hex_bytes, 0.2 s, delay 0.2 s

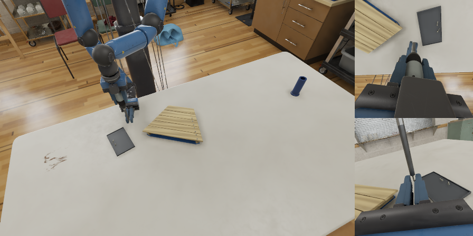R -284 753 634, 13 9 -99, -99 0 -13, 10. L -281 597 618, -1 100 1, -99 0 -17, 33. Base. Camera 832, -4 76 64, 100 6 0

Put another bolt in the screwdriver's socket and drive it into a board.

80281F7A97DB769958E547FA79C7EC800800800FFF800800800
